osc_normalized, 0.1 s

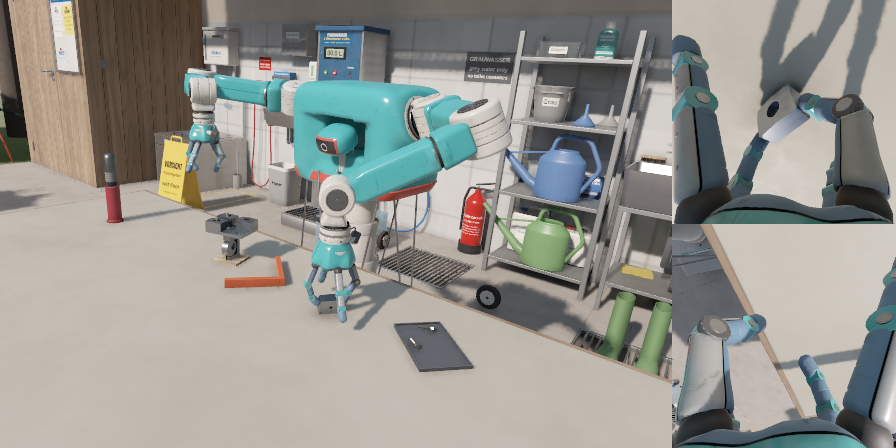R 394 -249 179, 0 0 -100, 57 -82 0, 46, tips 0 -30 123, 96 0 109, 0 30 123, -96 0 109. L 452 367 33, 0 0 -100, -89 46 0, 41, tips 0 26 123, 85 0 117, 0 -28 123, -84 0 118. Base. Camera 1041 986 470, -66 -69 -31, -73 68 6

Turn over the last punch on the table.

[0.000, 0.000, 0.000, 0.000, 0.000, 0.000, 0.28, 0.000, 0.000, 0.000, 0.000, 0.000, 0.000, 0.000, 0.000, 0.000, 0.000, 0.000, 0.000, 0.010, 0.024, -0.010, 0.000, 0.000, 0.000, 0.59, 0.000, 0.000, 0.000, 0.000, 0.000, 0.000, 0.000, 0.000, 0.000, 0.000, 0.000, 0.000, 0.000, 0.000, 0.000]
